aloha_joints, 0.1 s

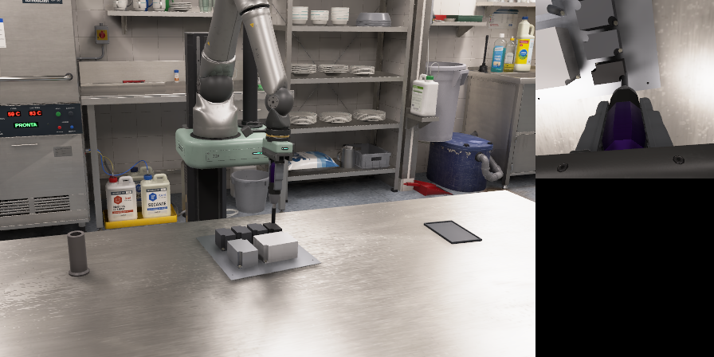R joints -2 28 14 132 -31 21 -48, 414 75 152, 7 -6 -100, -100 -2 -7, 31. Torso joints 585. Base. Camera 1755 -408 595, -91 31 -29, 32 95 2
[-0.028, 0.481, 0.236, 2.308, -0.533, 0.359, -0.843, 0.28, 0.585, 0.000, 0.000, 0.000]

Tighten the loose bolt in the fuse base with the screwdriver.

[0.033, 0.498, 0.279, 2.286, -0.501, 0.380, -0.898, 0.00, 0.585, 0.000, 0.000, 0.000]
